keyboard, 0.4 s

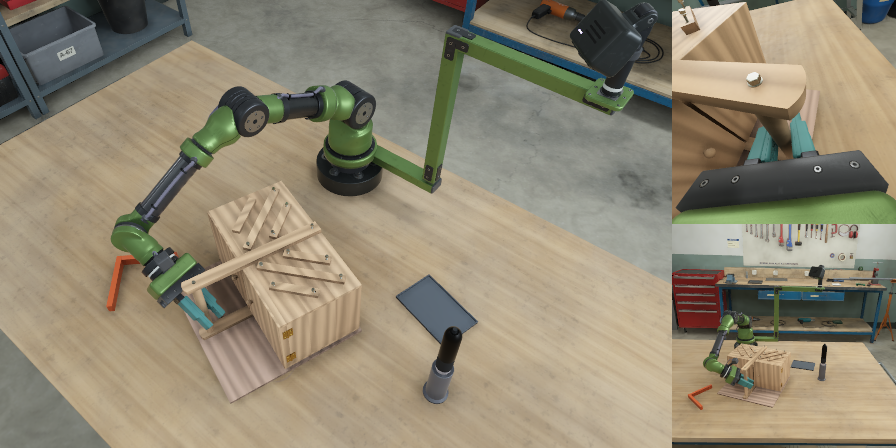R -238 901 543, 68 53 -50, -60 0 -80, 22. Camera 1745, 0 76 65, 100 0 0

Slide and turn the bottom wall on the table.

> a1 f1 w3 z30
